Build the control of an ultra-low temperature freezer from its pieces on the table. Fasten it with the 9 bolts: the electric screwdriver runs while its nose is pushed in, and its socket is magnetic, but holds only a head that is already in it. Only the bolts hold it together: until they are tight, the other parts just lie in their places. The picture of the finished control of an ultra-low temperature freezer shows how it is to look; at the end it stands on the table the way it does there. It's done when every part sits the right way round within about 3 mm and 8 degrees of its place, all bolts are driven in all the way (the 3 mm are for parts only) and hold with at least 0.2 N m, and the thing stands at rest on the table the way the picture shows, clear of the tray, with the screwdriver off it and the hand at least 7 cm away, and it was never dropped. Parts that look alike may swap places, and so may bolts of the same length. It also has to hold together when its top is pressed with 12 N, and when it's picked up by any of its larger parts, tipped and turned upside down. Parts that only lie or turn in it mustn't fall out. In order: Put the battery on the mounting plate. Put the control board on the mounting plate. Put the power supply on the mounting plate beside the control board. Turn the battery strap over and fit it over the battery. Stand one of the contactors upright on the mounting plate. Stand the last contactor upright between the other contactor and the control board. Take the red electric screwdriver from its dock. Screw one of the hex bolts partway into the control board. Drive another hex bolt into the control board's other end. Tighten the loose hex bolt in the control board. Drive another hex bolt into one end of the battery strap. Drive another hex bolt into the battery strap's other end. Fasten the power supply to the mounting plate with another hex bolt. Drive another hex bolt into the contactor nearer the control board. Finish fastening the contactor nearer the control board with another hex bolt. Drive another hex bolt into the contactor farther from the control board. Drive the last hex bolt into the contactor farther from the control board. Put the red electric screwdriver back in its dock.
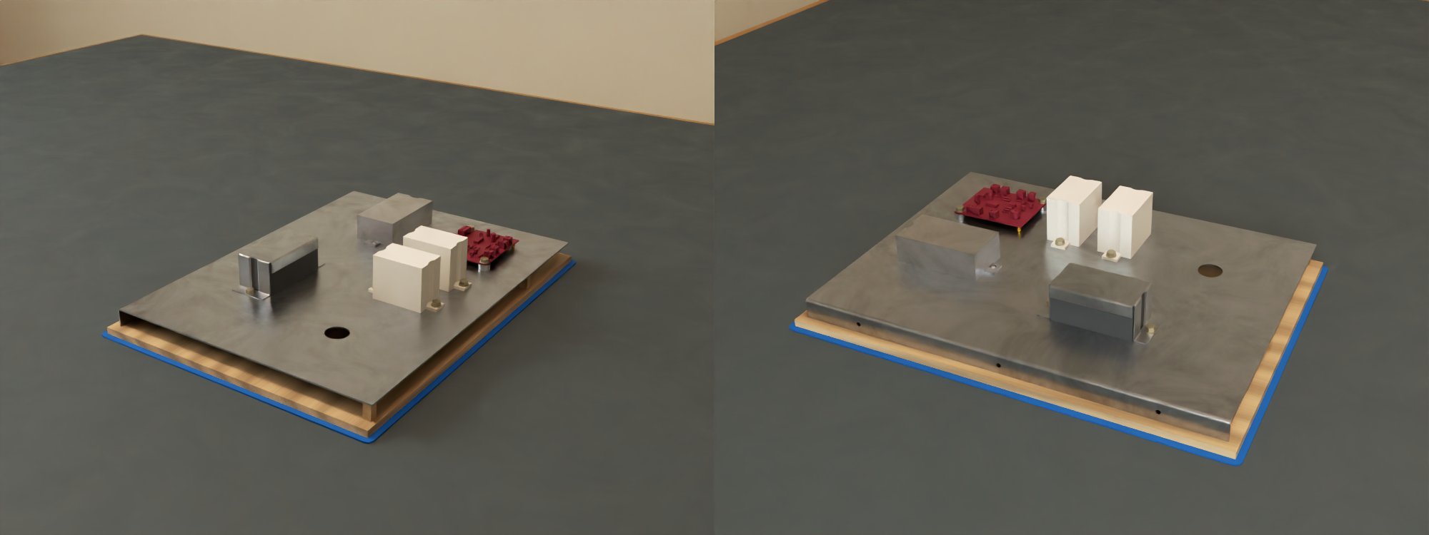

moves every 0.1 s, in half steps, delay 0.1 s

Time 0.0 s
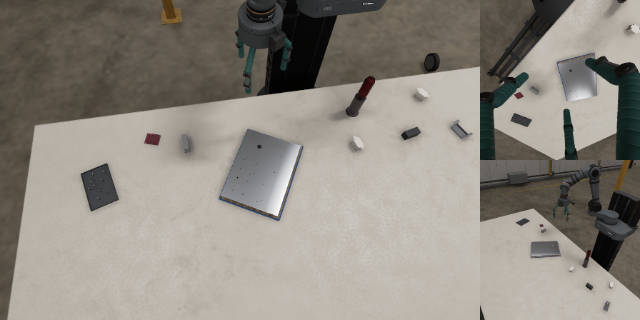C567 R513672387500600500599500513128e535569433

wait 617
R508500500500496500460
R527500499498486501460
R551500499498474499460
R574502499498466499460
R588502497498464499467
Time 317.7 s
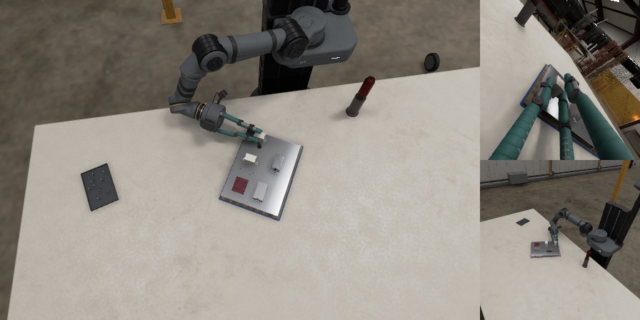C567 R514737373592509462509400498028e477682415

R500506500
hold
hold
R500502500
R500502500500500500515
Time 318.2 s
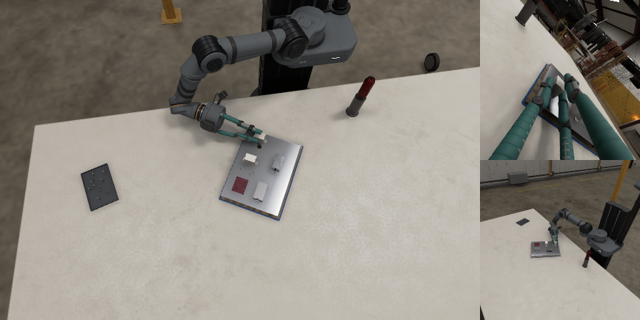C567 R514738373592509462509400498028e477683414

hold
hold
hold
hold
hold
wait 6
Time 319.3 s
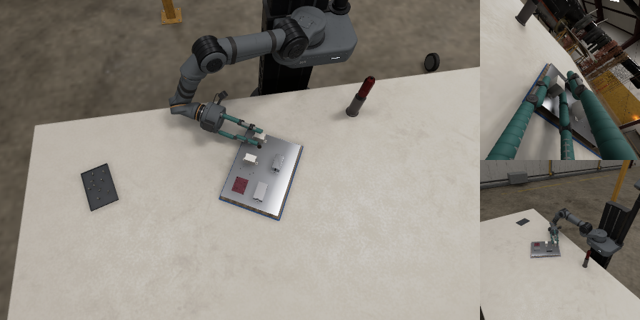C567 R514738373592509462509400498044e477684414

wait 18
R500492500
R500474500
R500458500504500501500
R500460500516502506500
R502470499528502511513
R503474497539504514500
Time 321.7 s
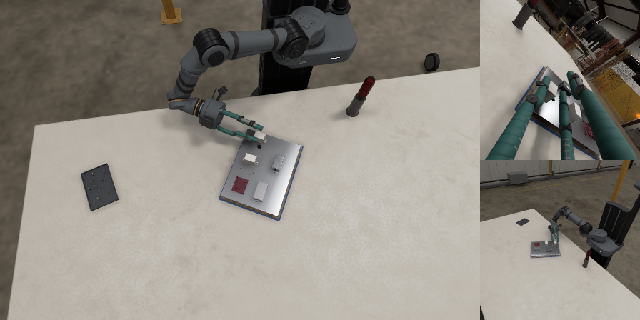C567 R514731373591515462512401490044e481672415

R503476495548508518500
R503480495553514521500
R503484495553516521500
R503488495551520521500
R500492494552522523500e583448494
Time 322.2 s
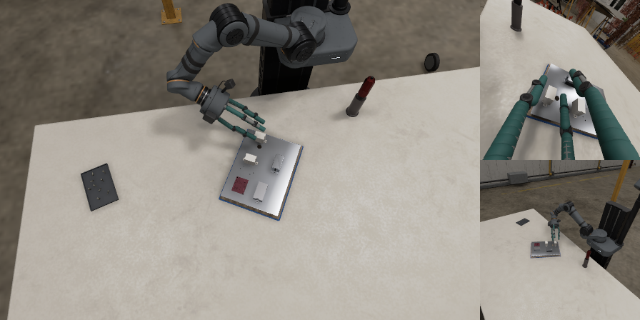C567 R515725372582547466524419446057e499652416

R502492493550526524500
R504496493549528526500
R503498495547530527500
R501500496544534525500
R501502496541536528500
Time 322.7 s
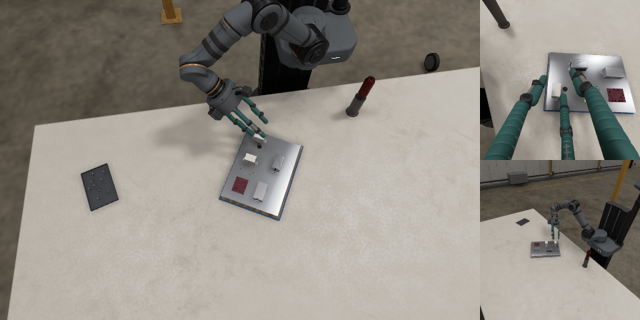C567 R515724371559577476520457412057e521642414

R501504496537538529500
R503504495536540532500
R501506496534542532500
R499510496530544533500
R499514496526542534500
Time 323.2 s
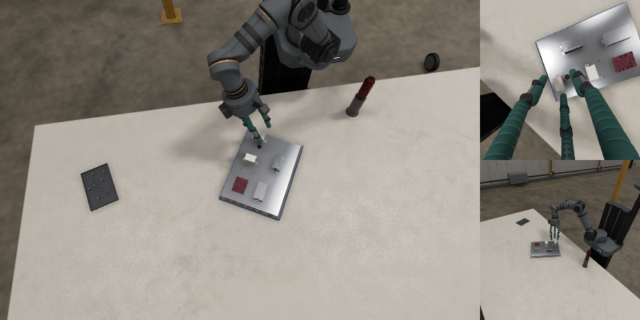C567 R515725370528595489491491401057e541636412

R499516496521538532500
R499520498516534529500
R498524501512524520500
R500524500506514513500
hold
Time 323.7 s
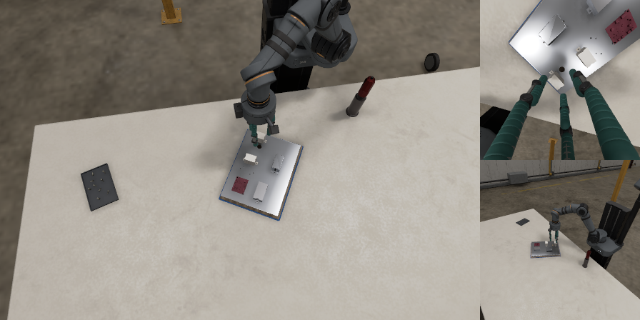C567 R515731369503600499463500407057e552637410

R500504500
hold
hold
hold
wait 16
R500508500
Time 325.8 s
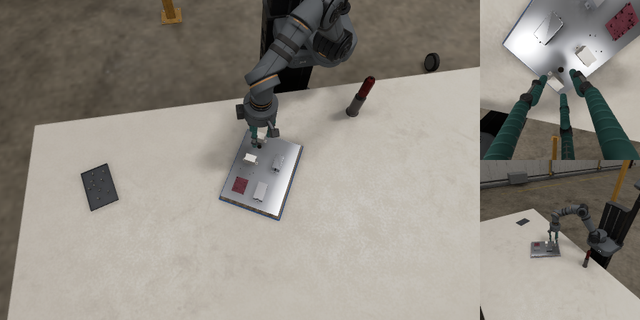C567 R515732369501600499462500408057e552637410

R500520500
R500524500
R500522500502502499500
R501516502
R500512500500500500479
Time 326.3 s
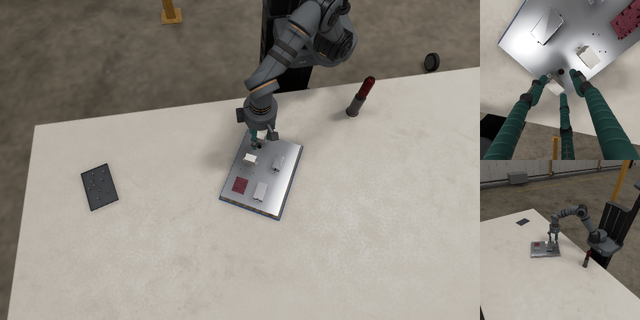C567 R515737369501600500461501408057e551638409

R500508500
R500506500
hold
hold
hold
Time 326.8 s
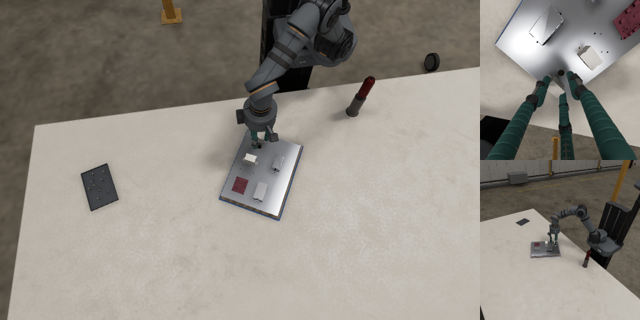C567 R515738369501600500461501408042e551639408

hold
R500500500
R500496500
R500490500
R500482500500500500504
R500484500
hold
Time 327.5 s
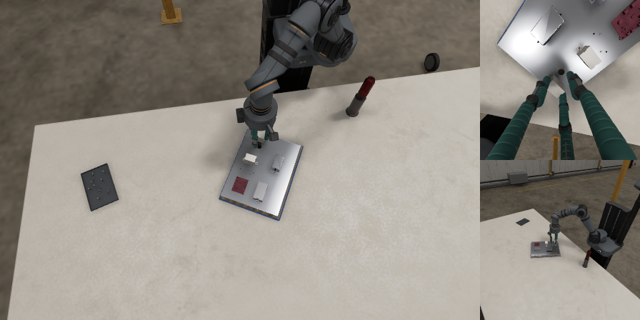C567 R515736369501600500461500408042e551638409

hold
hold
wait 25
R497486497
R495464491
R488452472
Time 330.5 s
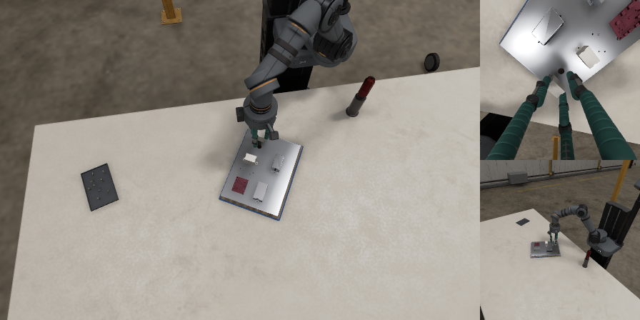C567 R515734369501600500461500408042e551638409

R479450446500498500500
R470464421
R465484408
R464510412
R468528422498498499500
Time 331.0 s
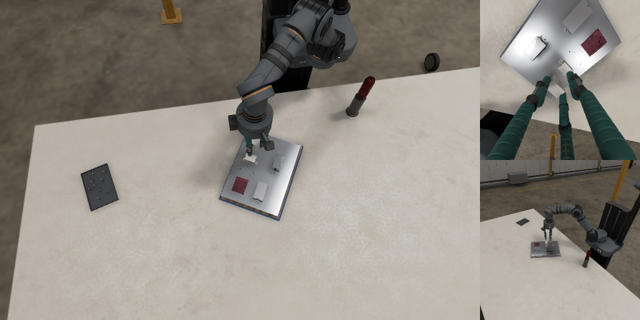C567 R508724351501600501462501407042e541645396

R475540438
R483548459
R492544479
R500532492
R501520498
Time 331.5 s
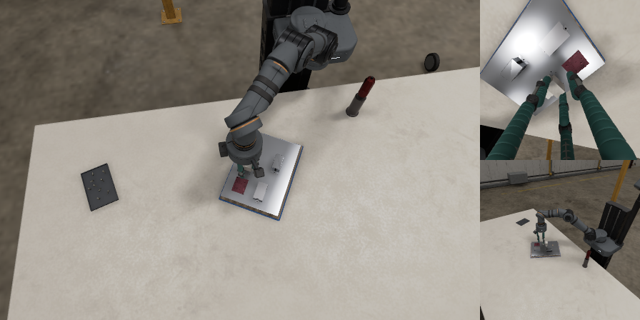C567 R503734339502600500463501407042e535654388

R500512500
R499508498
hold
R500502500
hold
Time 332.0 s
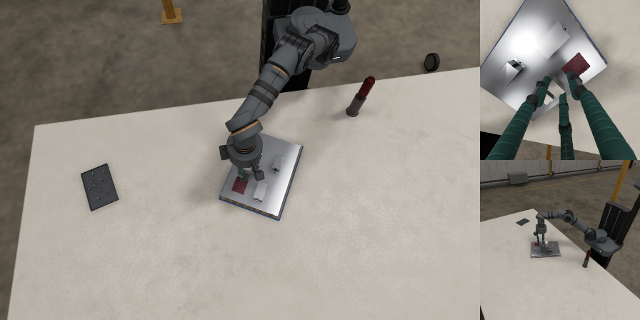C567 R503737339501600500463501407042e535655388

hold
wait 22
R499502498
hold
R499502498
R500502500
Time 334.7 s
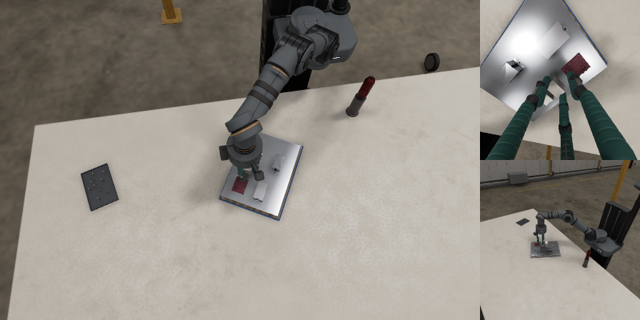C567 R503737339501600500463501407042e535655387

R500502500
R500502500
R500502500
R500504500
hold
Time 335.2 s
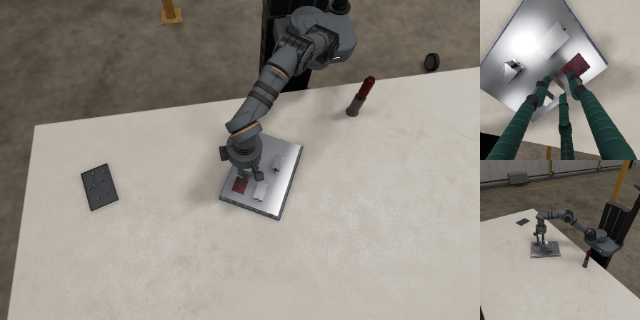C567 R503738339501600500463501407042e535655387

R500502500
R500504500
hold
hold
hold
hold
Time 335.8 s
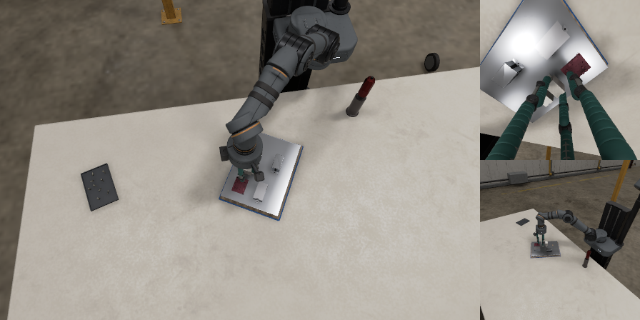C567 R503738339501600500463500407042e535655387

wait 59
R500504500500500500514
hold
hold
hold
hold
hold
hold
hold
hold
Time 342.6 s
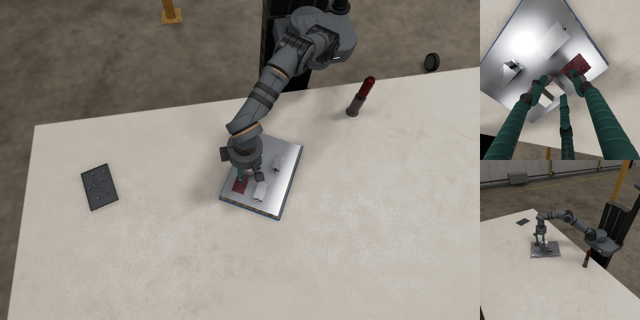C567 R503739339501600500463501407056e535655387

hold
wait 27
R500490500
R502468499
R509452504503500495500
R525450514510500485500
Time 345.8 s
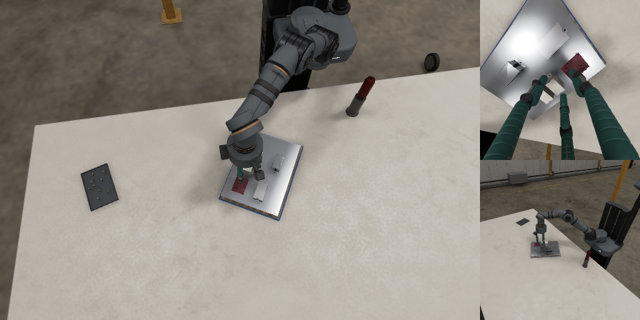C567 R504733339502600501463501407056e535653388

R545456527518500474524
R569460541526502464500
R586464549528502459500
R593470554528502459500
R596478555529502461500
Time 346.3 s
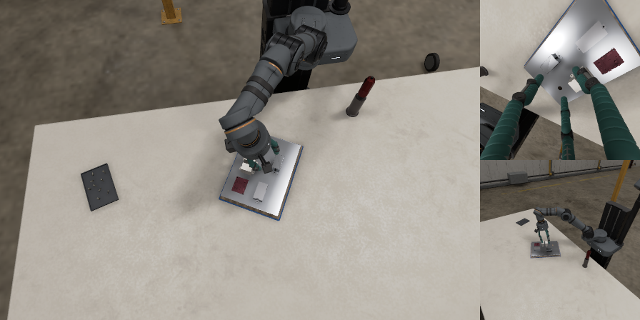C567 R522722350531593520467531411081e528654386

R600480556531502461500
R598482556529502461500
R596486557529502461500
R599488558529502461500
R596488557527500464500
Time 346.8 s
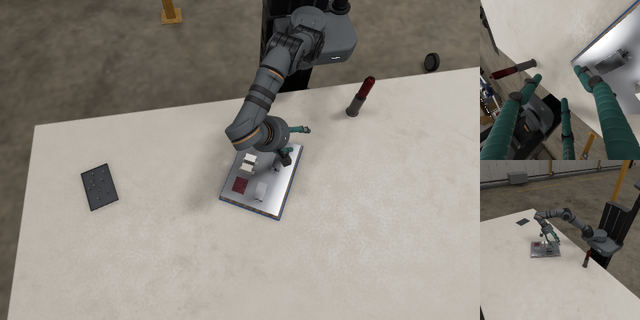C567 R548718364559570540481561423080e530653386

R596488557527500464500
R596490557528502466500
R596492555528502466500
R596492555528500466500
R593492554526500466500
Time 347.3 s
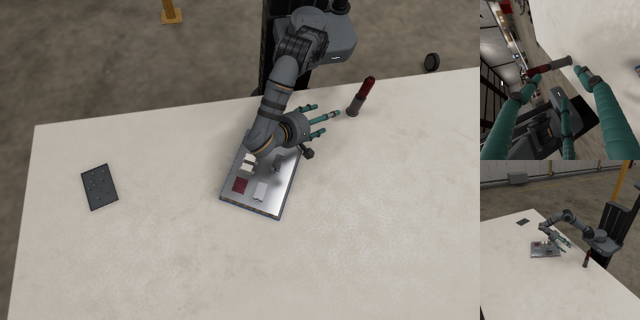C567 R573715379577536553503580440080e536654384

R591494554526500466500
R584494552526500466500
R577494546523500469500
R564494539517500477500
R553498533510500489500
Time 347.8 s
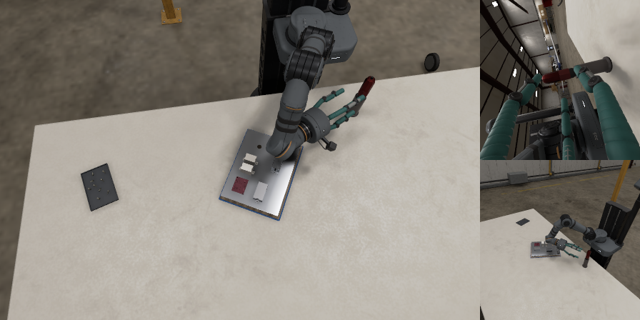C567 R593714391582504557525587457080e542659378

R538500525505500497500
R518500514
hold
hold
hold
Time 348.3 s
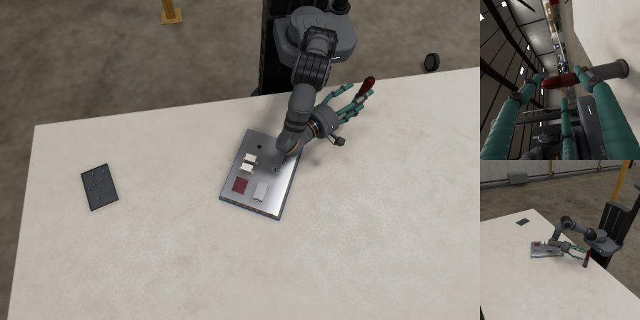C567 R599713395582499557528587460080e546660377

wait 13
R505500505
R518500514500502500500
R529500521e523494510
R529498521
R526498518
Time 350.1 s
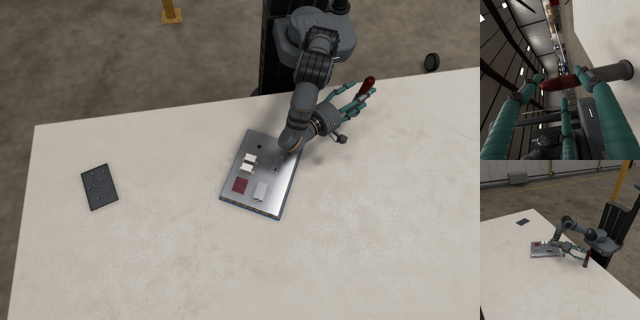C567 R603713398583499556528587460080e550659379

R518500512499500498500
R513500509499500498460
R506500507500500500460
R503500503499500502460
R500500500498500501462
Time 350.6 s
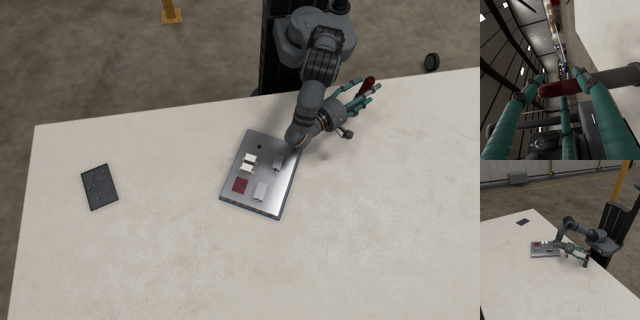C567 R607713401583499556528587459063e552658379

R500500500500500500500
hold
hold
hold
hold
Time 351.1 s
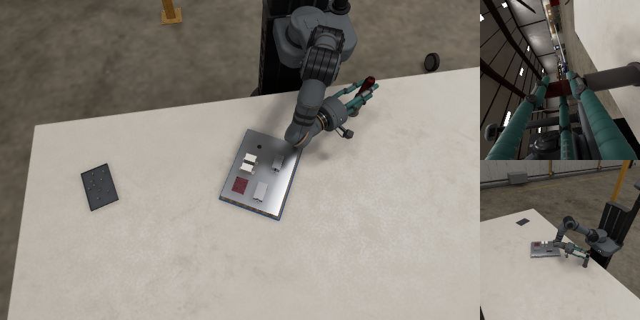C567 R607713401583499556528587459045e552658379

hold
R500500500
R500496500
R500488500
R500476500
R501462502
R501446502
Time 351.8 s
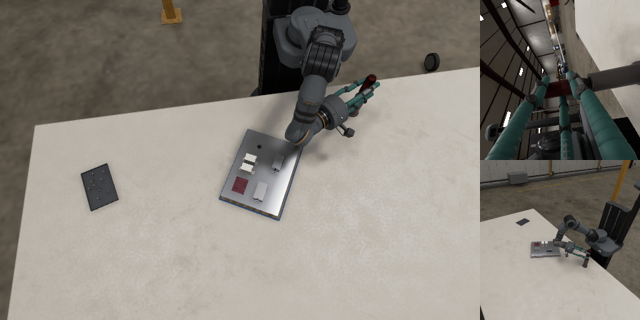C567 R607709401583500556528587459045e553654382

R500436500
R500432500
R502436499
R500444500
R500454500
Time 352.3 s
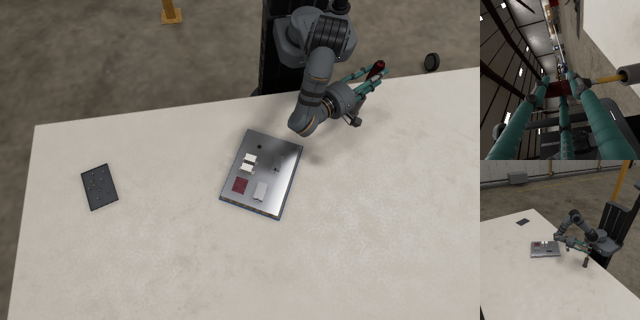C567 R607692401583501556527587458045e556643392

R500468500
R500482500
R499490498
R500494500
hold
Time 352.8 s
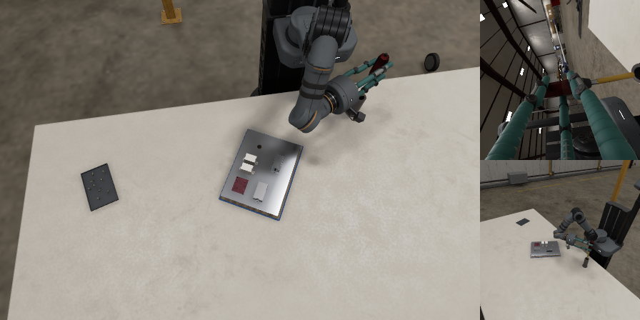C567 R607687401583500556528587459045e556640394

hold
hold
hold
R500498500
hold
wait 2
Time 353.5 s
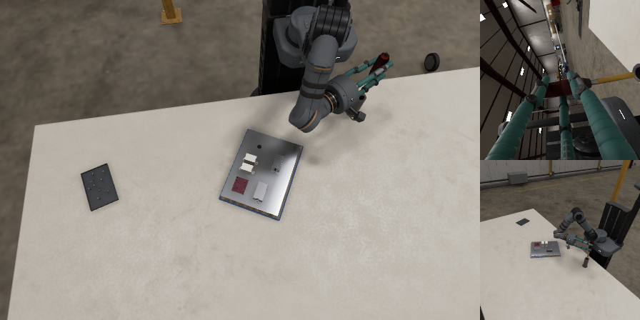C567 R607687401583499556528587459045e556640394

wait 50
B500499500
B500496500
B500489500
B500482500
B500474500
B500468500
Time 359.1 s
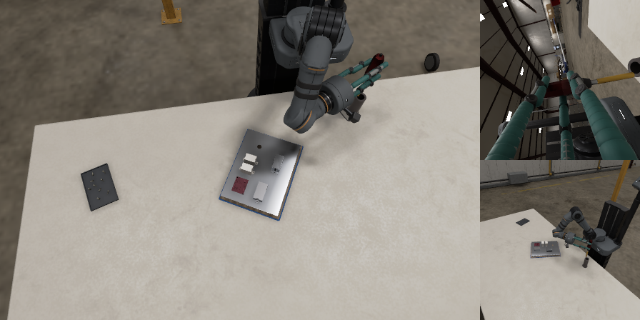C567 R600687400583500556528587459045e549640393

B500461500
B500456500
B500450500
B500445500
B500441500
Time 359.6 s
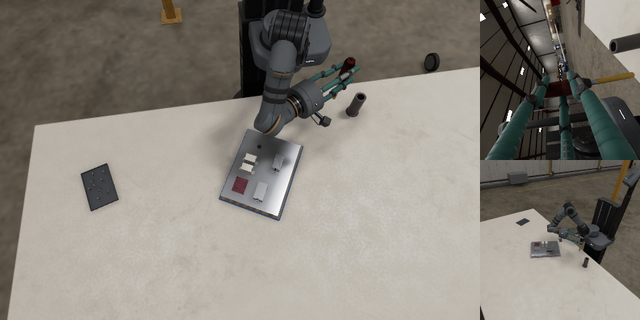C567 R579687397583500556528587459045e530640391

B500437500
B500434500
B500432500
B500429500
B500427500
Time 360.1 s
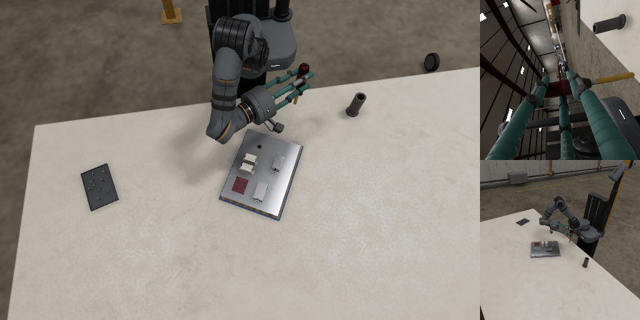C567 R540687392583500556528587459045e489640385

B500426500
B500427500
B500427500
B500428500
B500431500
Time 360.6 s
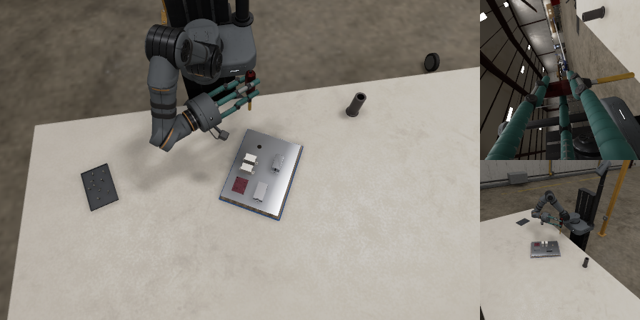C567 R501687387583499556528587459045e450640380

B500434500
B500436500
B500440500
B500445500
B500450500
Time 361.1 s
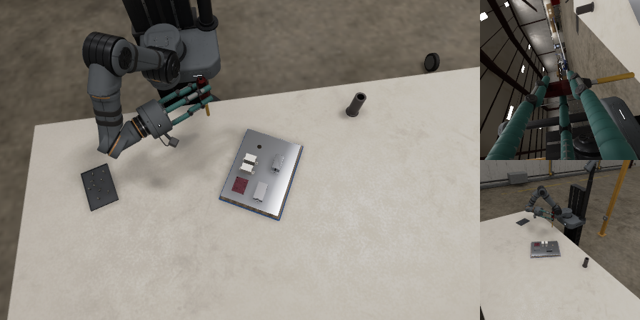C567 R468687382583499556528587459045e417640376

B500456500
B500461500
B500467500
B500474500
B500481500
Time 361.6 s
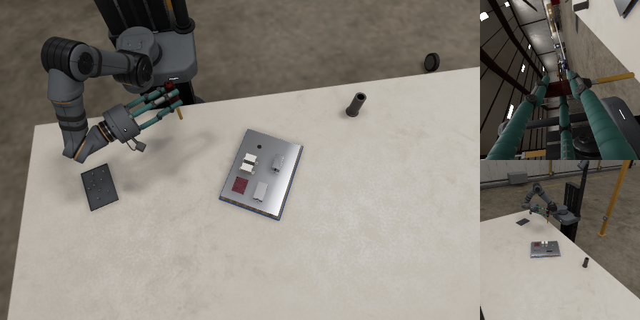C567 R448687380583499556528587459045e397640373

B500488500
hold
hold
hold
hold
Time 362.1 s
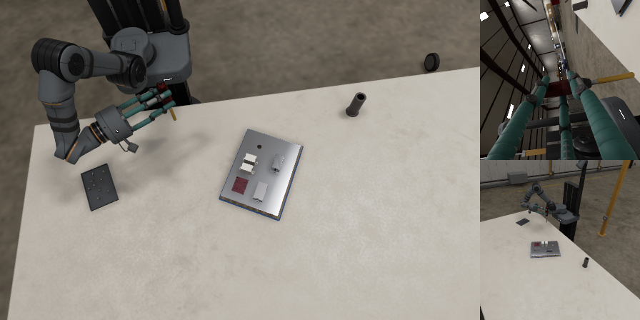C567 R446687380583500556528587459045e394640373

hold
hold
hold
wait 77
R500496500
R502486499493500496500
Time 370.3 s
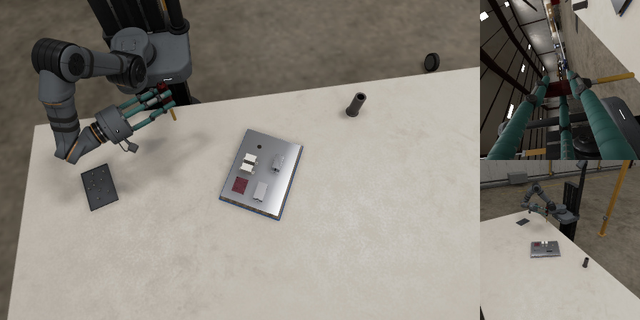C567 R446687379583499556528587459045e394640372

R502476499483502492500
R503474497472504487500
R507476496461504479500
R511478493454504475500
R512478492448504475500
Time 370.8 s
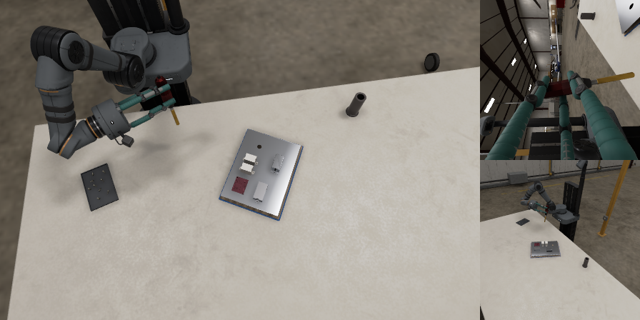C567 R447681378585504553537566435045e395635379

R514480492446504475500
R514484492443504474500
R514488490444502476500
R514488490444502476500
R514490490444500478500
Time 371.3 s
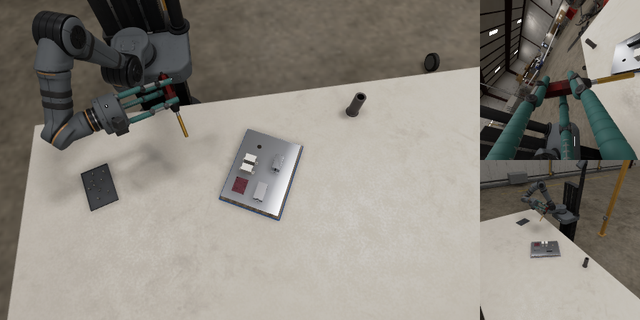C567 R451677376587510548545521413045e396632385

R516490490444500478500
R516490490442500478500
R514492492443500480500
R514492492443500480500
R514492490443498480500
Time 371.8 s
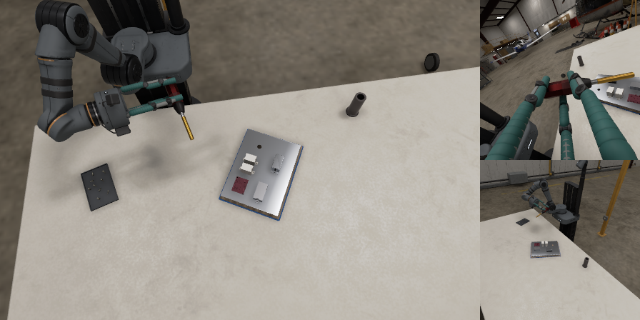C567 R455675373590517540543459419045e399629392

R516494490441496483500
R516496490441496483500
R514496492441496483500
R512496491441496483500
R514498490440496485500
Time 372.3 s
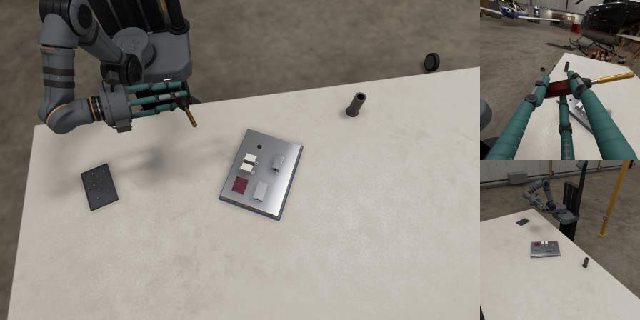C567 R459674371592522533536418456045e400628397

R514500492441496487500
R514500492441494487500
R512502492441494487500
R510504491443494488500e510498516
R509504494450494491500
